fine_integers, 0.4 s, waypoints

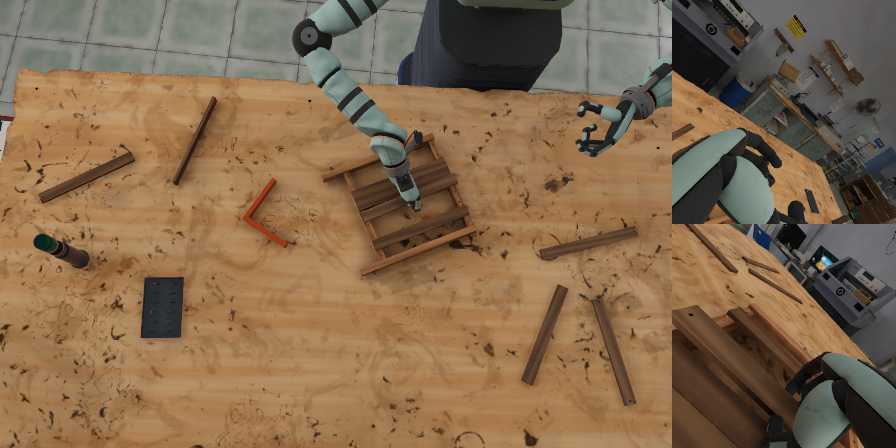R 540 -220 32, 2 11 -99, 91 41 6, 12, tips 14 22 91, 14 55 91, 5 38 52. L 513 38 442, 0 -100 -1, -97 0 26, 26, tips 13 -13 91, 13 -66 92, 5 -36 62. Base. Camera 984 -394 1466, -25 -1 -97, -5 100 1
53978,-21988,3246,-16712,-25976,-1620,1190,1366,2194,9062,1447,5513,9134,538,3775,5244,51342,3755,44183,13251,-10184,10123,2557,1309,-1286,9055,1340,-6584,9178,526,-3622,6209,0,0,0

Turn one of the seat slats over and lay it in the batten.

53968,-22050,2917,-17024,-25730,-1390,0,1479,3259,8586,1702,4319,8558,539,3777,5236,51345,3757,44184,13245,-10187,10131,2601,1303,-1279,9060,1330,-6640,9178,528,-3623,6221,1,0,0
